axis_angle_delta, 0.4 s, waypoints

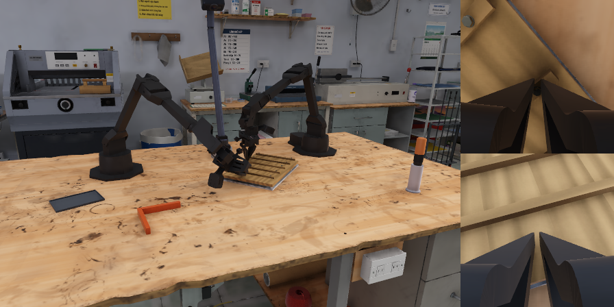R 338 -26 796, -35 65 -67, 88 47 0, 4. L 182 56 803, -1 0 -100, -100 5 1, 5. Camera 1417 -471 1230, -90 33 -29, 34 94 1

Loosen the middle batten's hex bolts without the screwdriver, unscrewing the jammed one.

right position: 0.0 0.0 0.0
left position: -0.3 0.0 -0.1; rotation: 0.26 0.93 -0.25 0.2; gripper: 2.0
